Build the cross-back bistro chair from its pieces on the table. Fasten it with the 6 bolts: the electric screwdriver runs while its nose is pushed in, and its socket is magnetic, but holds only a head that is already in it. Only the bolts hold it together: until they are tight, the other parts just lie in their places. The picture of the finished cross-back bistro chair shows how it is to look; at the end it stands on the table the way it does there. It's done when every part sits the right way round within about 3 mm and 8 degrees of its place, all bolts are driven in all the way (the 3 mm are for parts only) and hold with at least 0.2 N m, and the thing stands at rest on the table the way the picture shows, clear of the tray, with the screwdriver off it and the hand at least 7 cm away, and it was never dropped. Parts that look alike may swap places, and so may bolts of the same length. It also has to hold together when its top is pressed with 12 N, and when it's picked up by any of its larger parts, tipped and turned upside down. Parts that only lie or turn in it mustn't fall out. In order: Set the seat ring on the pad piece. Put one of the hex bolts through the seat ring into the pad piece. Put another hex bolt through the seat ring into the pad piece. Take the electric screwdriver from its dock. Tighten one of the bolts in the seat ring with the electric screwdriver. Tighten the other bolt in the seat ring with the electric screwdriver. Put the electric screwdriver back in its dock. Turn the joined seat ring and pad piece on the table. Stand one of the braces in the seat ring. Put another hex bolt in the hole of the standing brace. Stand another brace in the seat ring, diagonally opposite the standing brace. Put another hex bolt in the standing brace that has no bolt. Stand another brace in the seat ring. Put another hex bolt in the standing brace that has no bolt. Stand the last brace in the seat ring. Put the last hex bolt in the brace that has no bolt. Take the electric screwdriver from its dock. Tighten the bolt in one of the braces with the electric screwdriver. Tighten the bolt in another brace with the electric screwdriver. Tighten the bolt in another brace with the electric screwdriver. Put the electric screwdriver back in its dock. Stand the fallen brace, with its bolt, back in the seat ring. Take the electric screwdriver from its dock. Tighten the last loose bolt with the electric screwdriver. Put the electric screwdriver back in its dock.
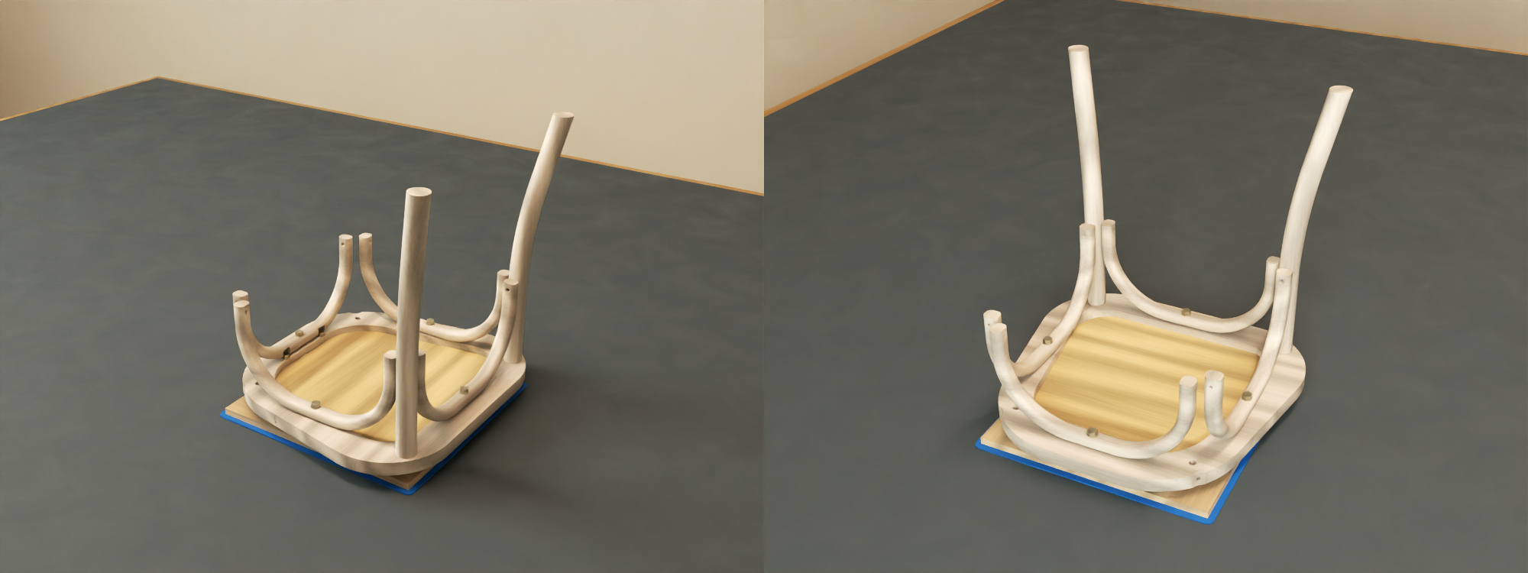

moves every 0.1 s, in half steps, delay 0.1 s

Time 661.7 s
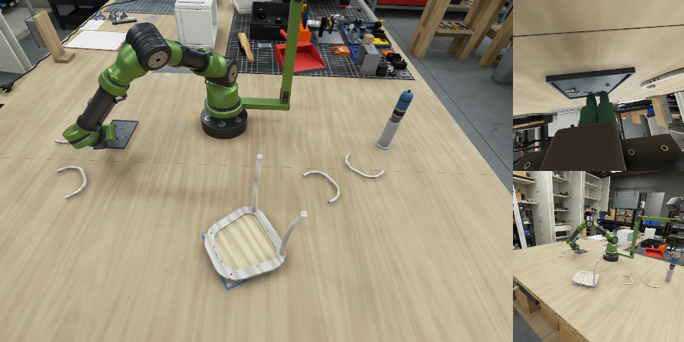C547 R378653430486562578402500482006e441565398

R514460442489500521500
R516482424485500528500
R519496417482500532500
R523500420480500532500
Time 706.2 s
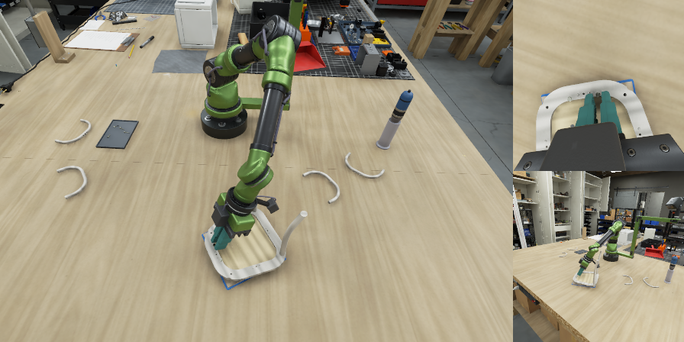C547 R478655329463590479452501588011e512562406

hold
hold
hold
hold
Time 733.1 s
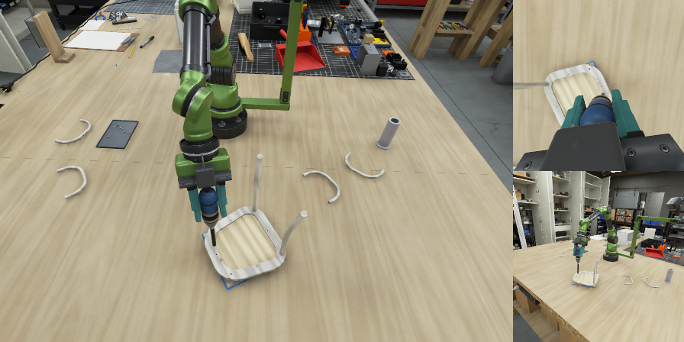C547 R478618325509593464403500475039e468539419

R501510502
R500512500
R500514500
R500512500
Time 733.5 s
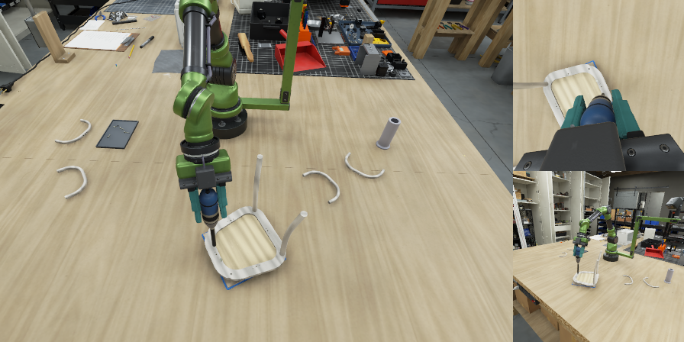C547 R478619325509593464403499475039e468539419

hold
R501510502
R501512502
hold
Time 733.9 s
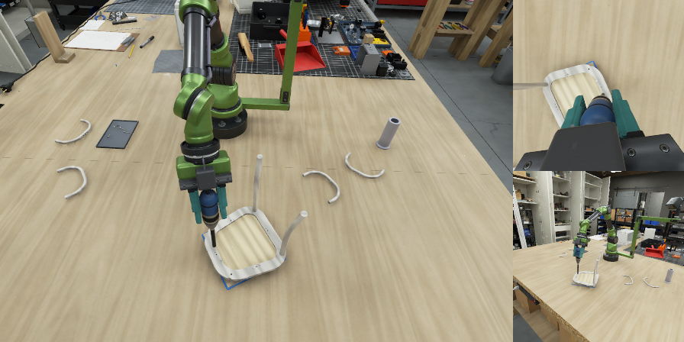C547 R478619325509593463403499475039e468539419

R501512502
R500514500
hold
hold
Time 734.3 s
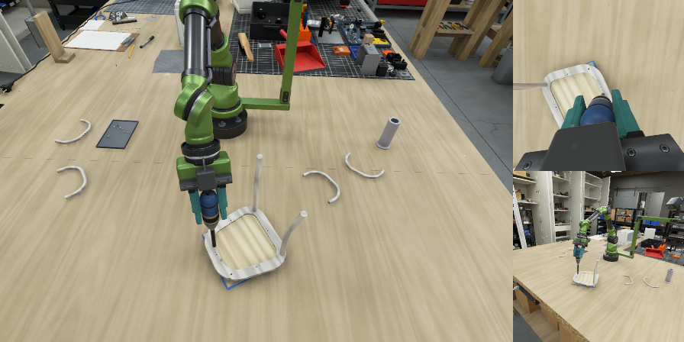C547 R478620325509593464403499475039e468539418

R499514503
hold
hold
hold
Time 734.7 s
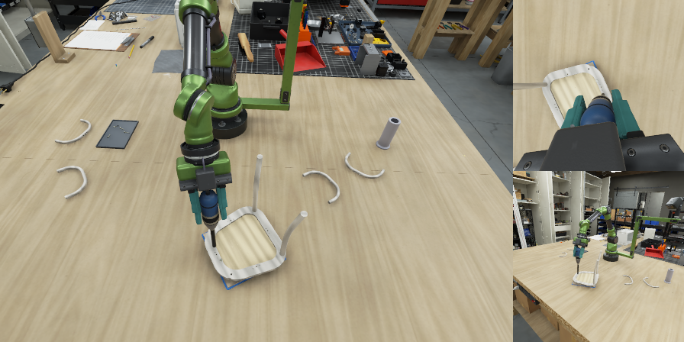C547 R478620325509593463403499475039e468539418

hold
R501514502
hold
hold
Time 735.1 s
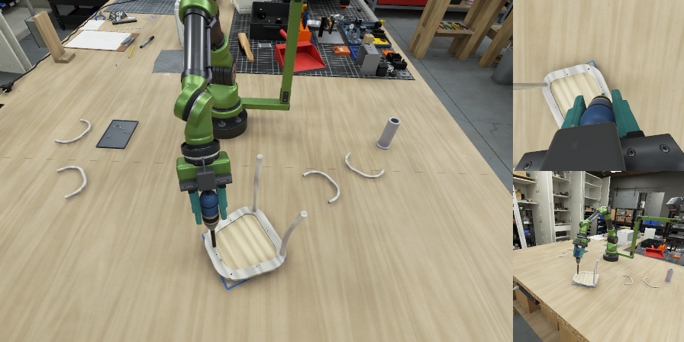C547 R478620325509593463403499475039e468539418

R501516502
hold
hold
hold
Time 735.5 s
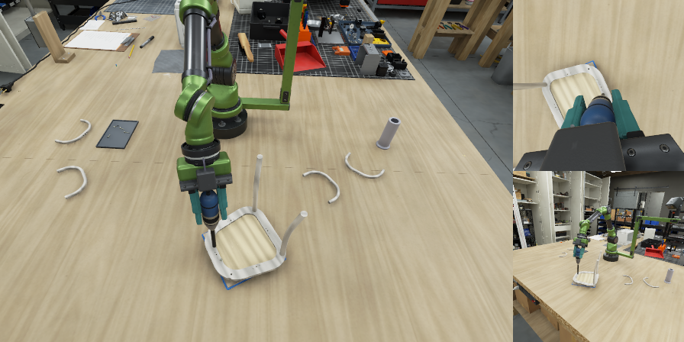C547 R478620325509593463403499475039e468539418

hold
hold
hold
hold
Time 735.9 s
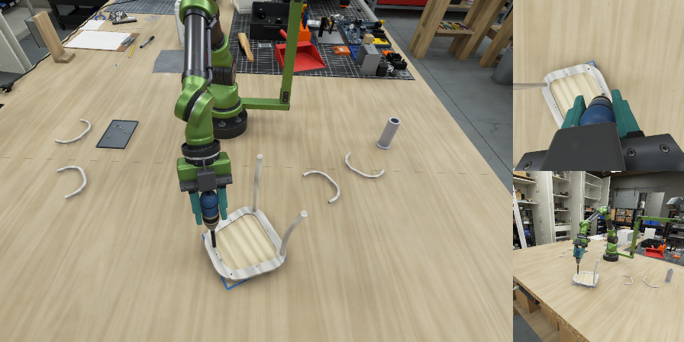C547 R478620325509593463403499475039e468539418

hold
hold
hold
R501514502
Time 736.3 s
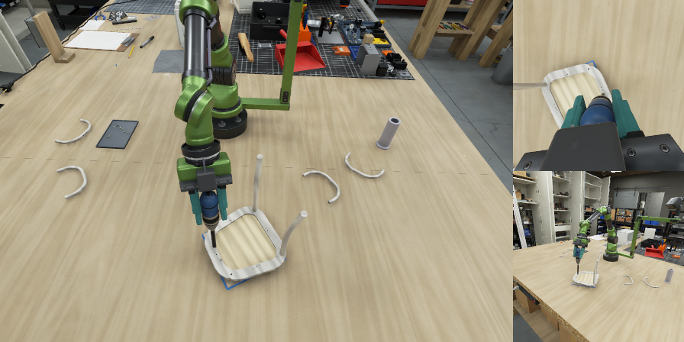C547 R478620325509593463403499475039e468539418

hold
hold
R501514502
hold
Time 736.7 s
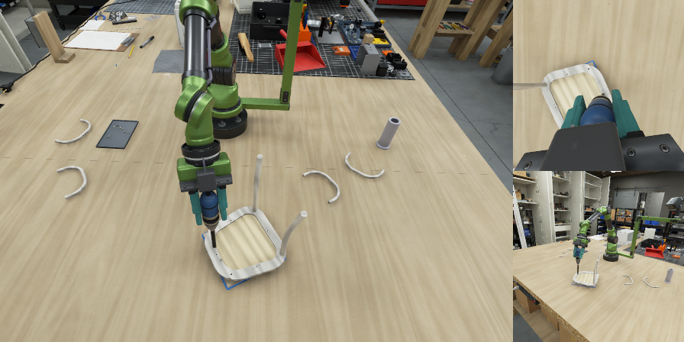C547 R478621325509593463403499475039e468539418

hold
R499514503
hold
R501514502
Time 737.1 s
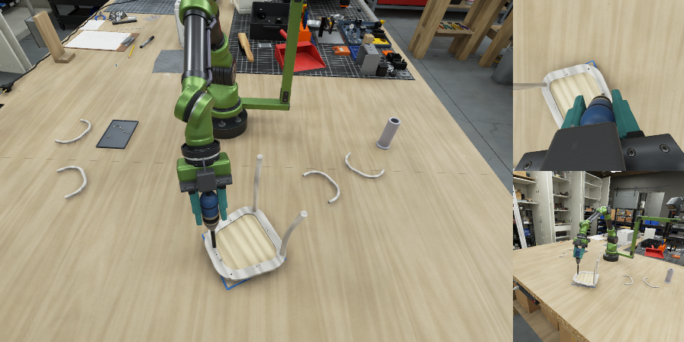C547 R478621325509593463403499475039e468539418

hold
R501514502
hold
hold
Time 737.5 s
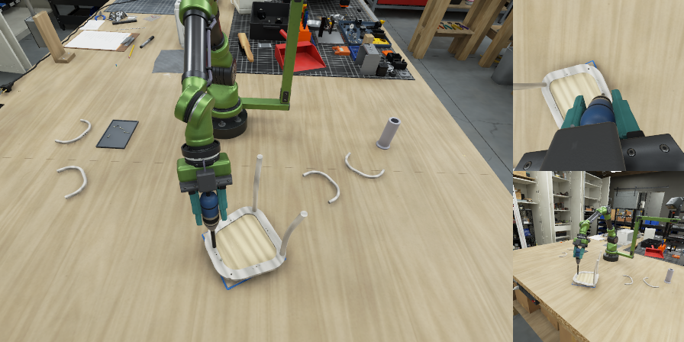C547 R478621325509593463403499475039e468539418

R501516502
hold
hold
R499514503
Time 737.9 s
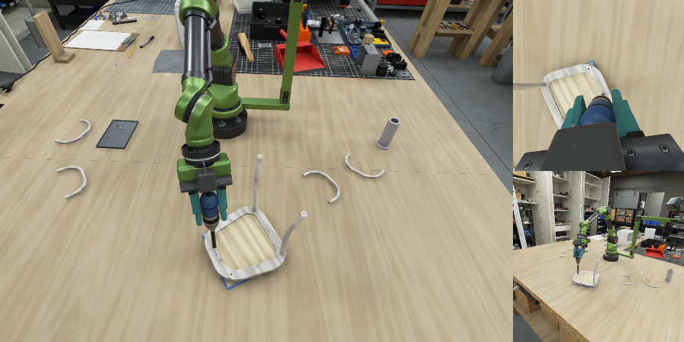C547 R478621325509593463403499475039e468539418

hold
R501514502
hold
R501516502
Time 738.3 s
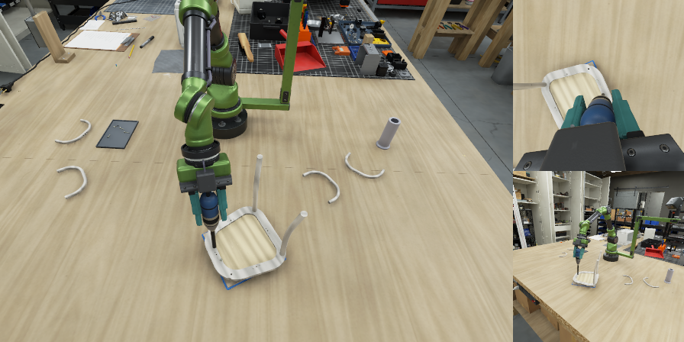C547 R478621325509593463403499475039e468539418

hold
hold
hold
hold
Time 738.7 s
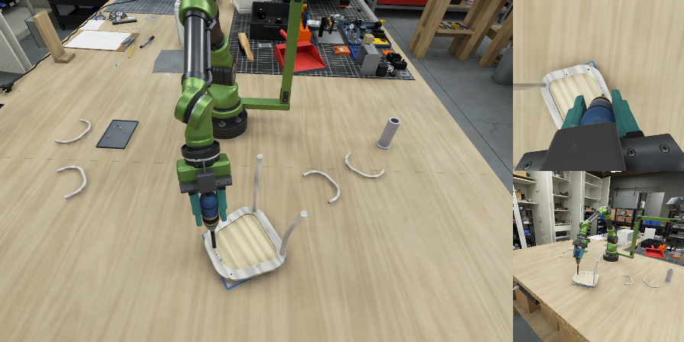C547 R478621324509592463403499474038e468539418

hold
hold
R502516503
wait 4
Re513502494
hold
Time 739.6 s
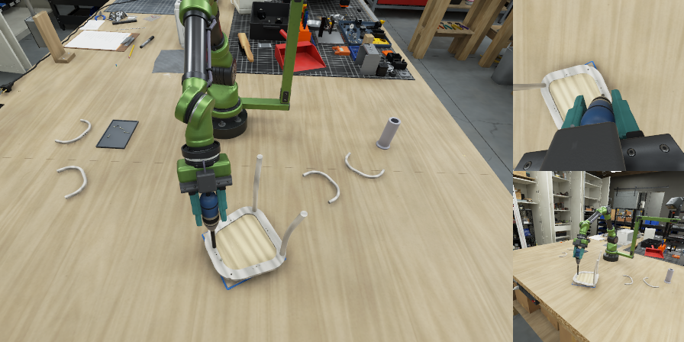C547 R478621324508592463403499475038e468539418

R502496503
R500464504
R500454504
R500464500
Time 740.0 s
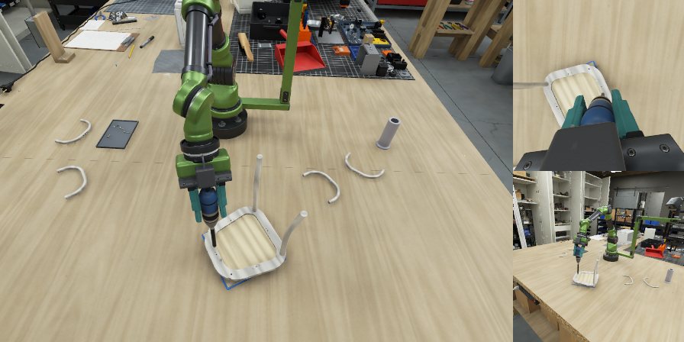C547 R478616325509593463403499475038e470539419

R500488500
hold
hold
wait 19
R502492496
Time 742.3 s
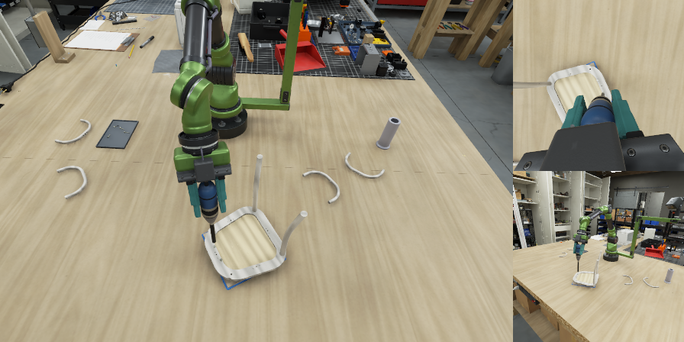C547 R478614325509593464403499475038e470538420

R505486492
R510486478
R516488462
R520492457499500498500
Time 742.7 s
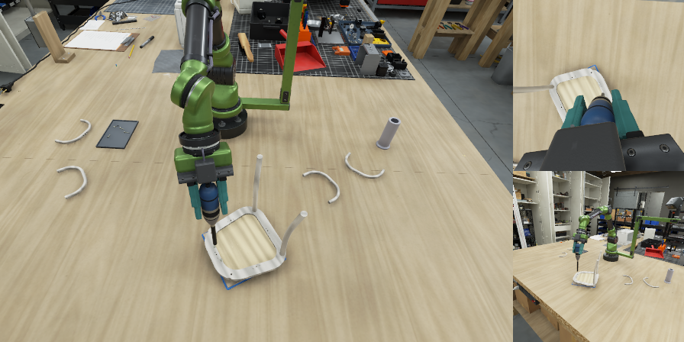C547 R479612321509593464403500475038e470539419

R518496461
R512504474
R505510490
R500510500
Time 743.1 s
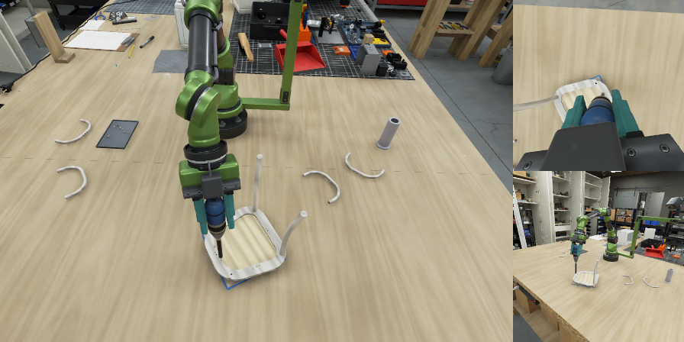C547 R483612314510593464403500475038e471543412

R498506501
hold
R500500500
hold
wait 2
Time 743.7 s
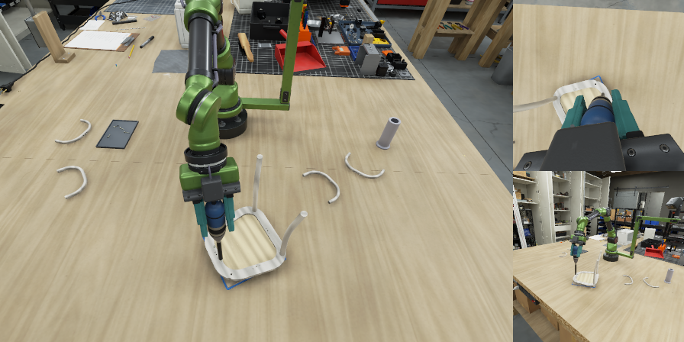C547 R483614314510593463403500475038e471543411

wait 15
R500500500
R499504503
R499510506
R499510506
R499510506
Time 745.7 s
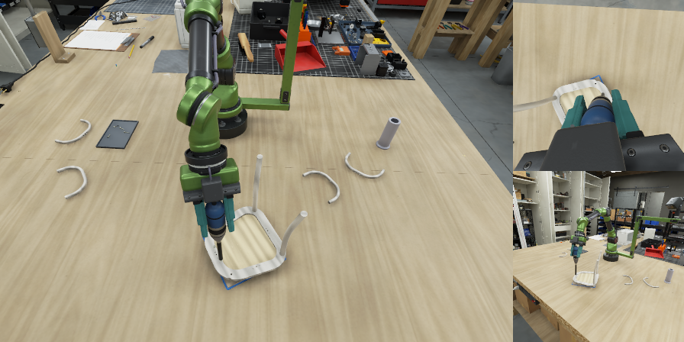C547 R482615315510593463403500475038e471543411

R499508503
R499508503
R500506500
R500504500
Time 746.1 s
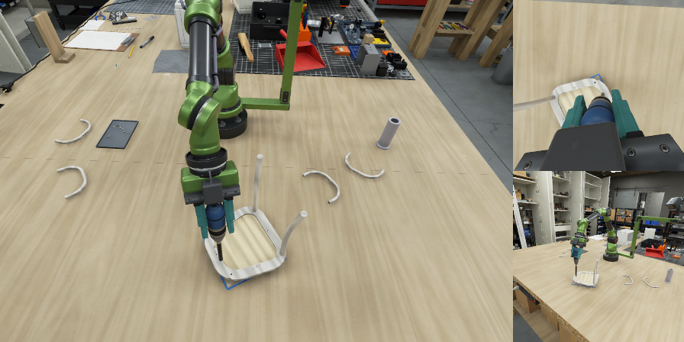C547 R482617316510593463403500475038e471543411

R500500500
hold
hold
hold
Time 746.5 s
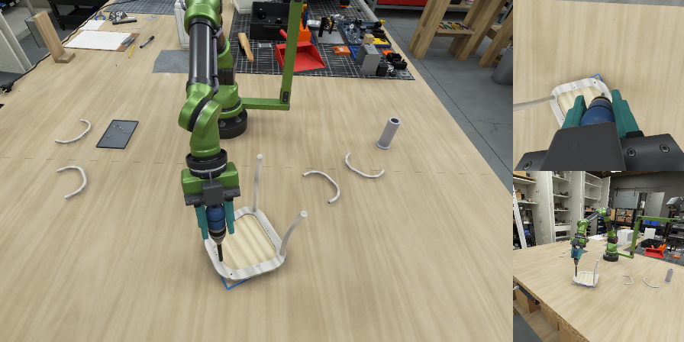C547 R482618316510593463403500475038e471543411

hold
R500500500
R500504500
R500510500
R500514500
hold
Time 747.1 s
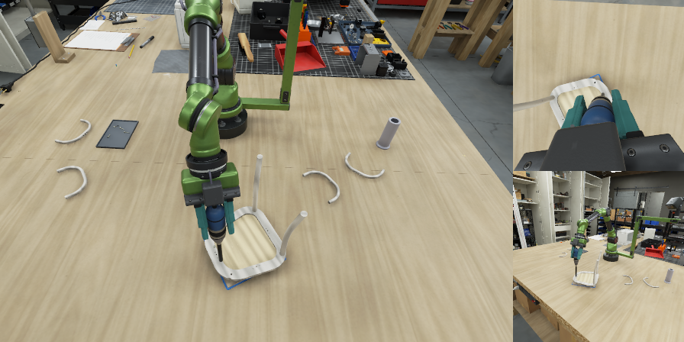C547 R482618316510593463403500475038e471543411

R501512502
hold
R504512502
R503512501
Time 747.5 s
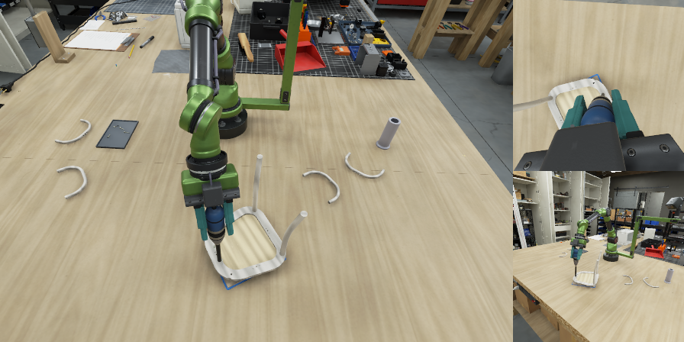C547 R482619316508593463403499475038e471543411

R500512500
hold
hold
R498512501
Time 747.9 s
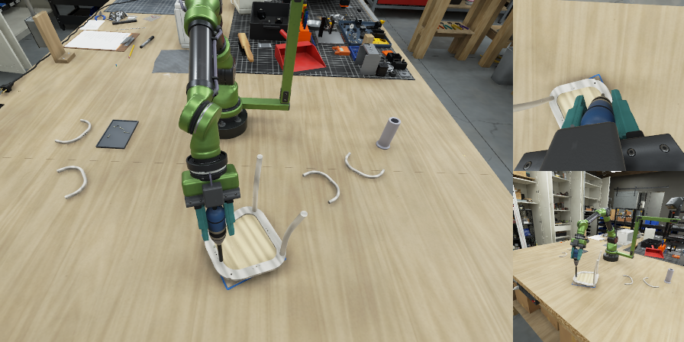C547 R482619315510592463403500475038e471543411

R498514501
hold
hold
R499514503
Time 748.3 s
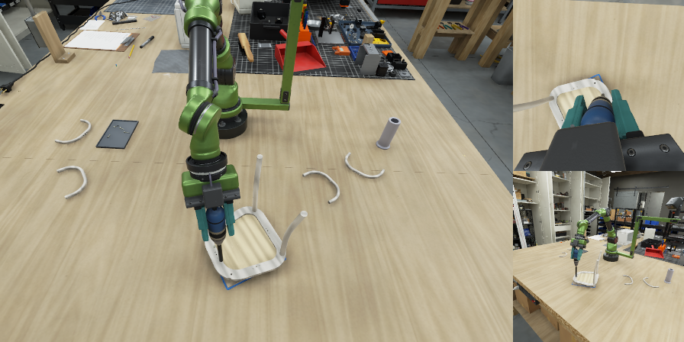C547 R482620315510592463403500475038e471544411

hold
R500514500
R500514500
hold
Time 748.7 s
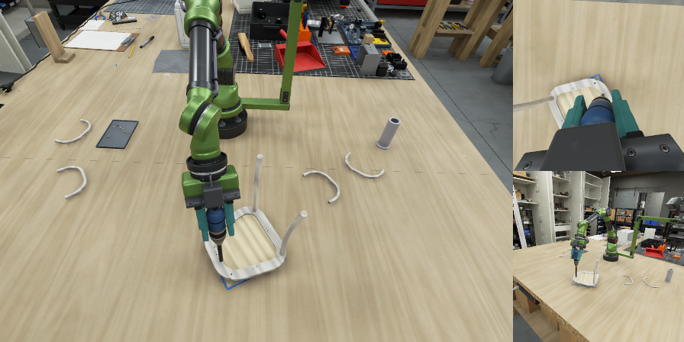C547 R482620315510592463403500475038e471544411

R499514503
hold
hold
R498516501
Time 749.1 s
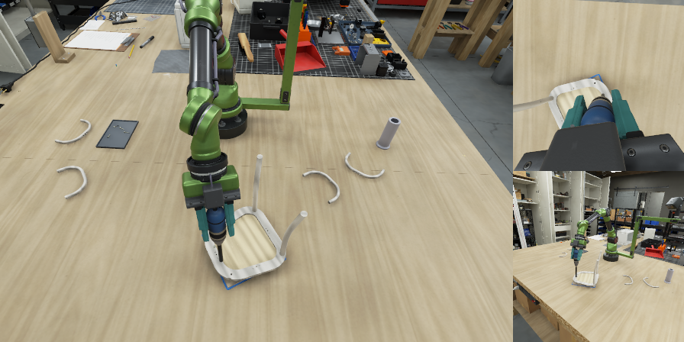C547 R482620315510592463403500475038e471544411

hold
hold
hold
R499516503
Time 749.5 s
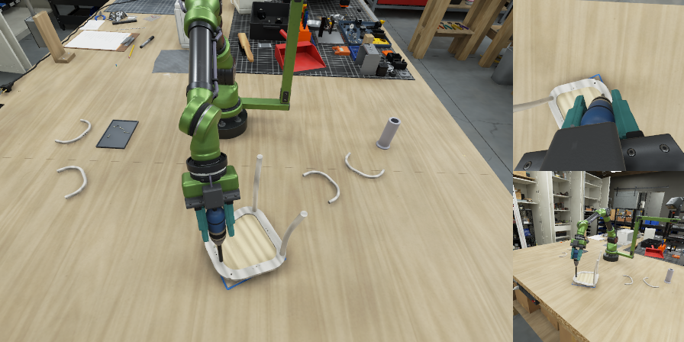C547 R482620315510592463403500475038e471544411

hold
hold
R500518500
hold
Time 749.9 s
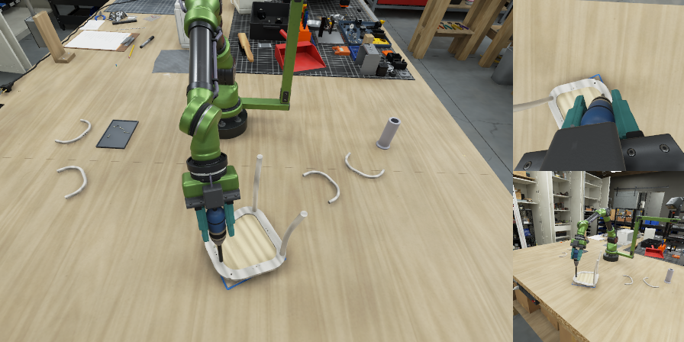C547 R482620316510592463403500475038e471544411

R499516503
R499516503
hold
hold
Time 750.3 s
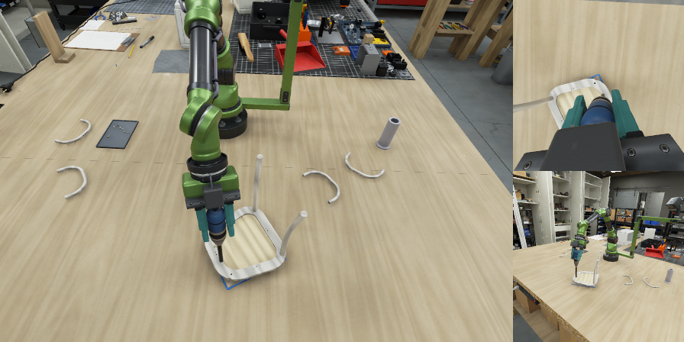C547 R482620316510592463403500475038e471544411

hold
hold
hold
R498516501
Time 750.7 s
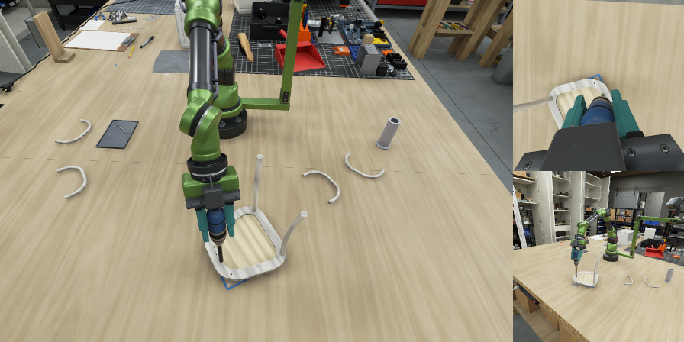C547 R482620315510592463403500475038e471544411

hold
hold
hold
R499516503
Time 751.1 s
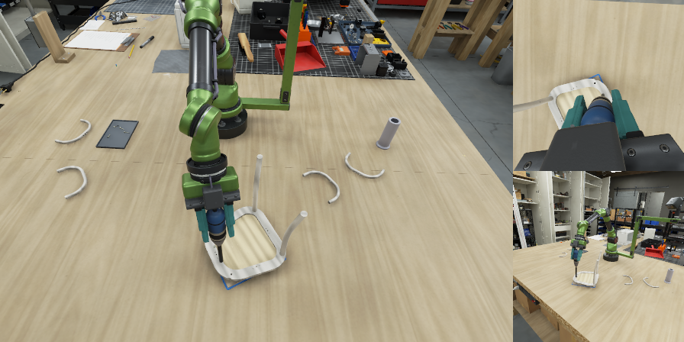C547 R482621315510592463403500475038e471544411

hold
hold
hold
hold
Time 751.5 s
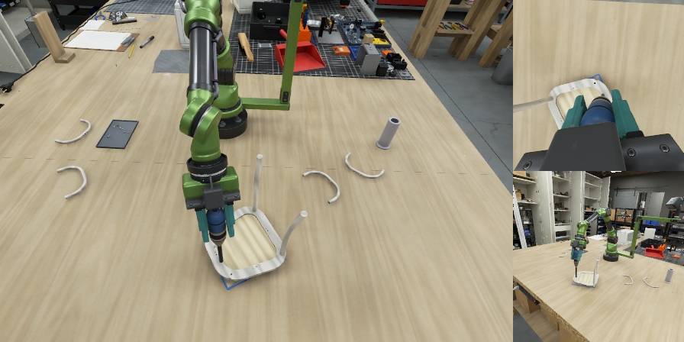C547 R482621315510592463403500475038e471544411

hold
hold
hold
hold
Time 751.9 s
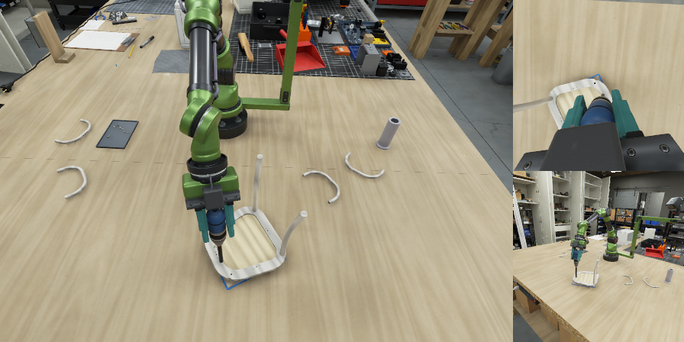C547 R482621315510592463403500475038e471544411

R498516501
hold
hold
hold
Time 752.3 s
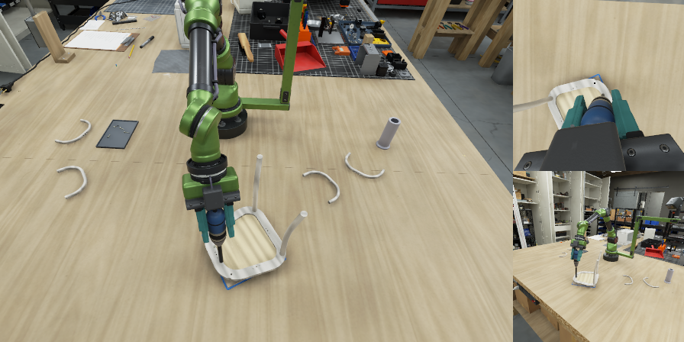C547 R482621315510592463403500475038e471544410

hold
hold
R499516503
R499516503502504499500
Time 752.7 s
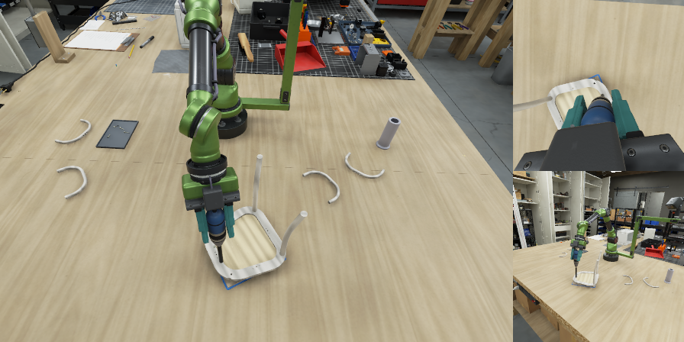C547 R482621315510592463404500474038e471544410

hold
hold
R502516503
hold
hold
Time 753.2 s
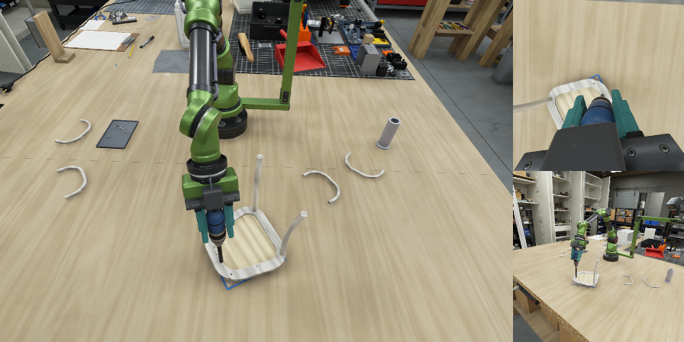C547 R482621315509592463403500475038e471544410

R501514502
R499488503
R499454503
R498452501
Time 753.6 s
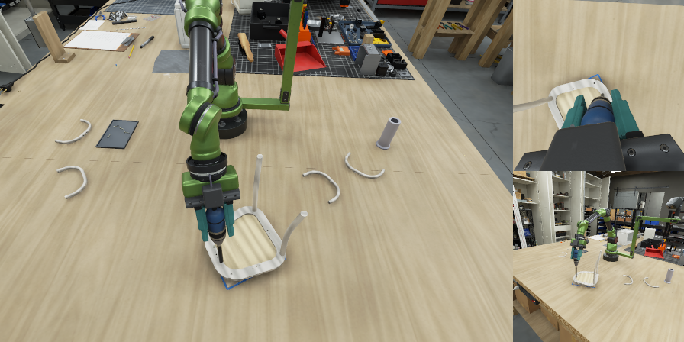C547 R482619316509593463403500475038e471544411

R500470500
R500492500
hold
hold
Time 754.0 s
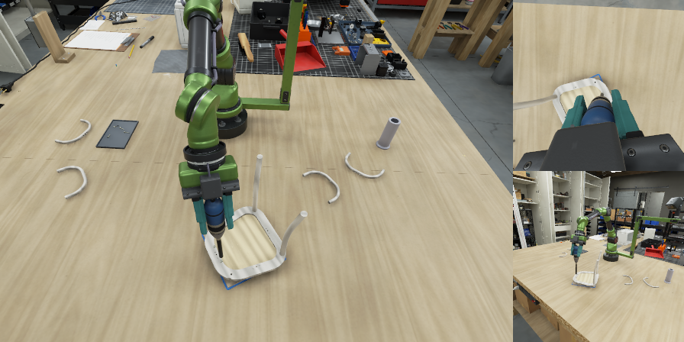C547 R482614316510593463403500475038e471543412

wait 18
R501496502
R510490508500498500500
R521484515500494500500
R542484533500486500500
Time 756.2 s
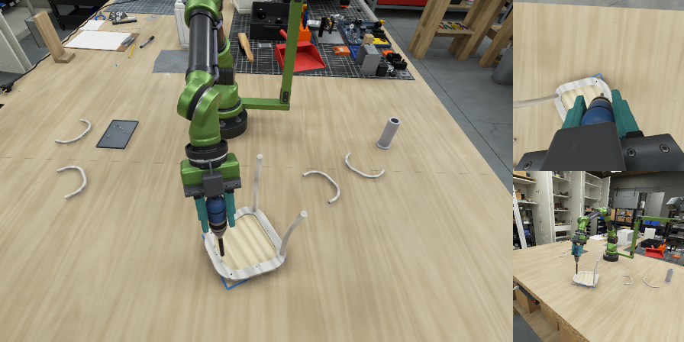C547 R484612317510593463403500474038e471542413

R560488552501480502500
R575488564501476502500
R579486571502472499500
R583484573502468499500
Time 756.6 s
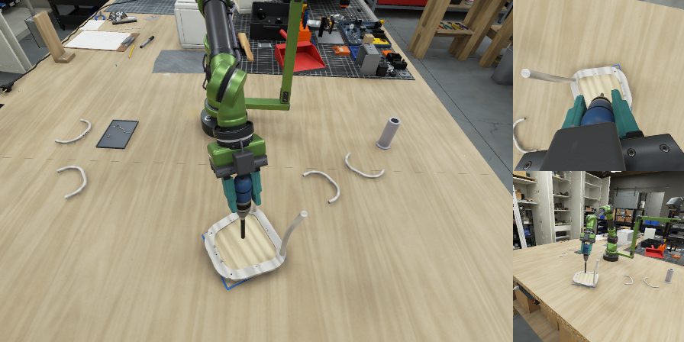C547 R497610328515593465409500459038e473538421

R582484572501468502500
R583484569501468502500
R581486570502466499500
R581486570502466499500
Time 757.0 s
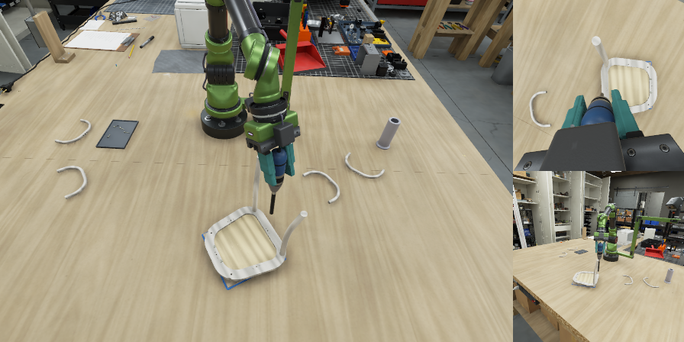C547 R515607344522593471421500438038e475534430

R582486567500466500500
R583486569500466500500
R583486569501468502500
R582486567501468502500
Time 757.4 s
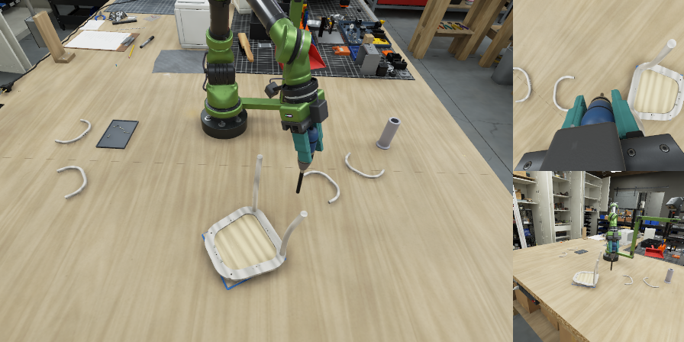C547 R533604359529593477439500420038e477532436

R582484567500468500500
R581482570502468499500
R581482570502468499500
R580484568500468500500
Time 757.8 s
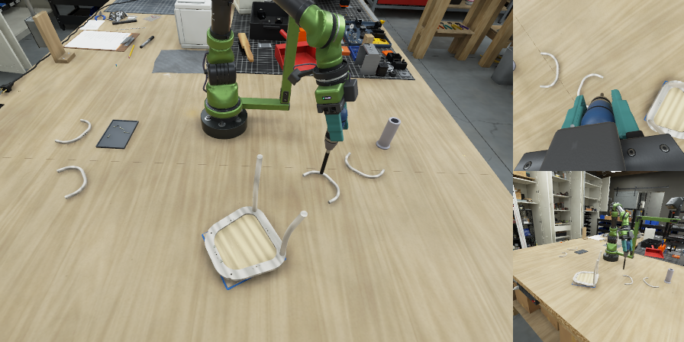C547 R551601374533593486460500408038e479532438

R579484571499468498500
R580484573499468498500
R580486573500468500500
R581486574500468500500
